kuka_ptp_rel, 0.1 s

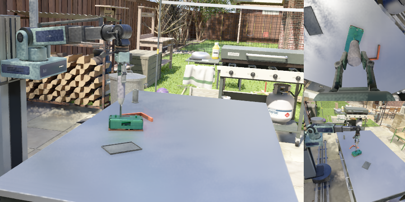R joints 21 96 89 89 0 -96 -58, 643 -225 250, 2 -1 -100, -60 80 -2, 37. Torso joints 675. Base. Camera 1143 -1907 555, -20 95 -23, 98 21 5

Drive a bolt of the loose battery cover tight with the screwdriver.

PTP_REL {A1 -0.03, A2 0.22, A3 -0.5, A4 -0.5, A5 0.00, A6 -0.19, A7 0.03}
GRIP(27.6)
